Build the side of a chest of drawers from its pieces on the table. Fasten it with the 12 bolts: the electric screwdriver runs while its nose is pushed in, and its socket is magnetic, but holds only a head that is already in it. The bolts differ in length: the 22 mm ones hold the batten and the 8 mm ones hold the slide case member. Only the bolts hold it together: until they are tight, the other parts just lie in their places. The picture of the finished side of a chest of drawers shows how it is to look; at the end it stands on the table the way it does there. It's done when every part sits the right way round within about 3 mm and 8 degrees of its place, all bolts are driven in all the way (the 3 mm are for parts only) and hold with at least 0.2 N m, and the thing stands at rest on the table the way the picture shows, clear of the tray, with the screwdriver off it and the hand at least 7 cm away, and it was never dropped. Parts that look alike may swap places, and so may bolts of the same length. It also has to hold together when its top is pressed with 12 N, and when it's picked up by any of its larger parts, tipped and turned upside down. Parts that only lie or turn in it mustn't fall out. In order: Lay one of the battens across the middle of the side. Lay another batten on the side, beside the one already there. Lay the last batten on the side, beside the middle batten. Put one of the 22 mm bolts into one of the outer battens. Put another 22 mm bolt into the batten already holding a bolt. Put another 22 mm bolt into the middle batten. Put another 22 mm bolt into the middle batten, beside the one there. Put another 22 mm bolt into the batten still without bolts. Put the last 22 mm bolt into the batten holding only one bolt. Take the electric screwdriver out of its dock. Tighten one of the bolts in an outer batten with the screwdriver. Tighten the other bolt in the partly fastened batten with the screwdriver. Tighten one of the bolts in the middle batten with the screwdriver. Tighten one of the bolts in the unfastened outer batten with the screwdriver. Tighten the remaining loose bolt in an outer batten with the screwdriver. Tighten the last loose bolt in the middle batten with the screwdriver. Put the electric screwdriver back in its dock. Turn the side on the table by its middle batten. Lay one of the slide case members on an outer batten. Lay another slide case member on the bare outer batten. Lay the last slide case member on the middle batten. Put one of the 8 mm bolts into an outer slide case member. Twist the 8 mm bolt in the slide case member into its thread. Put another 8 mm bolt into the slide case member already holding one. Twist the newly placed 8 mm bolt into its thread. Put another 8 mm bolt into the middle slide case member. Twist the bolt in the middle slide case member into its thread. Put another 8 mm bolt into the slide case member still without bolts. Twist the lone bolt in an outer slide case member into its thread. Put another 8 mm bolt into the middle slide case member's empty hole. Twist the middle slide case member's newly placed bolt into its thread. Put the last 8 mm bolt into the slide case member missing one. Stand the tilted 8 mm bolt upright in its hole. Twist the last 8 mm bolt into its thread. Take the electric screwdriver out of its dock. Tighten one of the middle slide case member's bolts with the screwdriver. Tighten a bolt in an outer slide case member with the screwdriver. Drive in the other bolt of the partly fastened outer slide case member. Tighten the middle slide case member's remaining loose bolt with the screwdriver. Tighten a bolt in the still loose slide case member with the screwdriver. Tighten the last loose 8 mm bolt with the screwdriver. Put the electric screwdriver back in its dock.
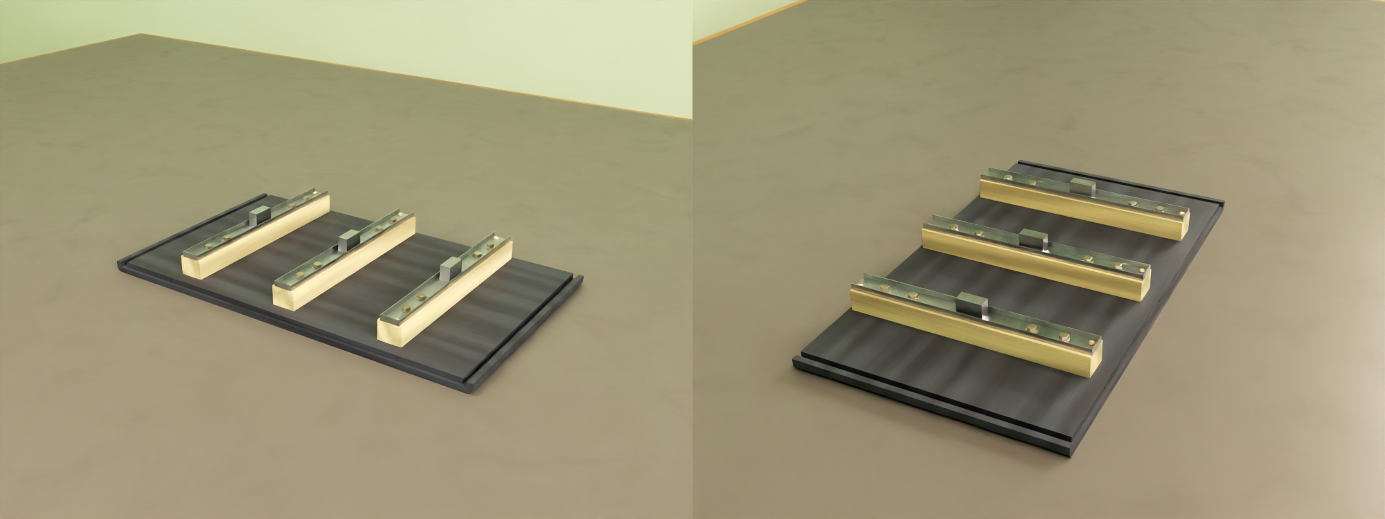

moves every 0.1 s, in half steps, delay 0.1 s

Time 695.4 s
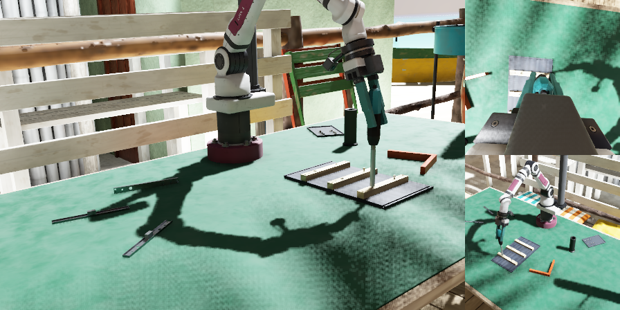C515 R577557509520594473421500439027

hold
R498508500
hold
hold
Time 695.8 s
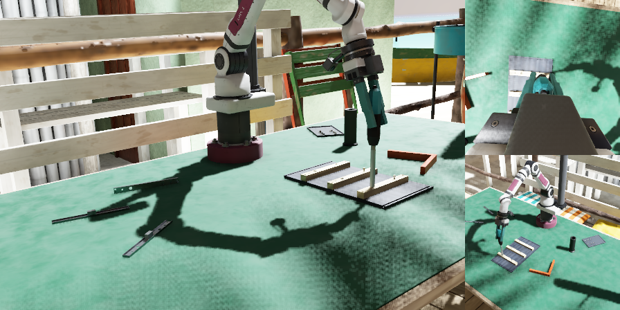C515 R577557509521594473421500439027

hold
hold
R498508500
hold
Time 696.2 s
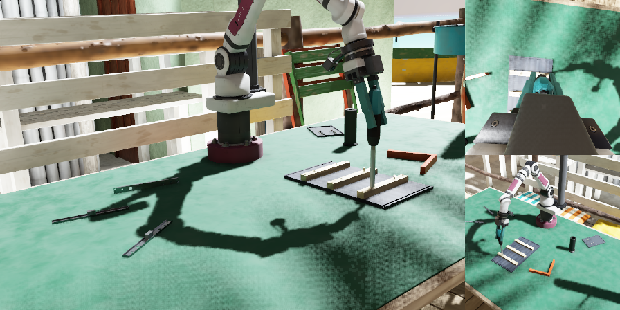C515 R577557508521594473421500439027

R498508500
hold
hold
hold
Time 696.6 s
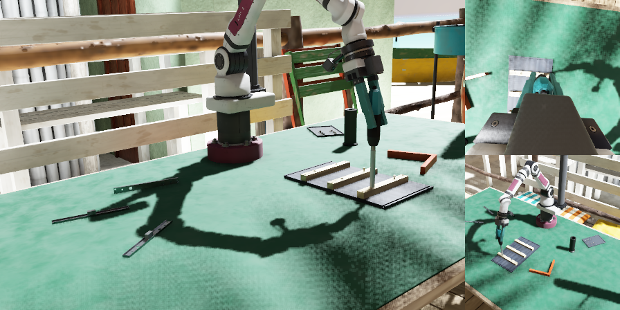C515 R577557508521594473421500439027

hold
hold
hold
hold
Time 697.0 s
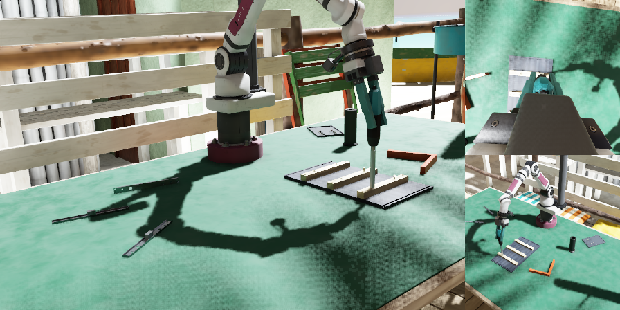C515 R577557508521594473421500439027

hold
hold
hold
hold
